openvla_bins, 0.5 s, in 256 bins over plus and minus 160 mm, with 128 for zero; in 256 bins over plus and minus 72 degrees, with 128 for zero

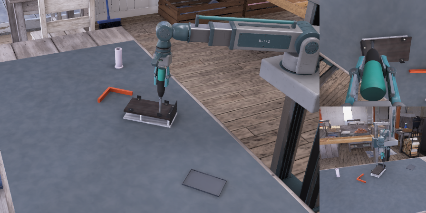R 7 -106 1823, -5 90 44, -94 -19 27, 34. Base. Camera 1097, 2 -84 -54

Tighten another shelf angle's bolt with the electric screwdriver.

129 116 163 99 127 129 0 128 128 128
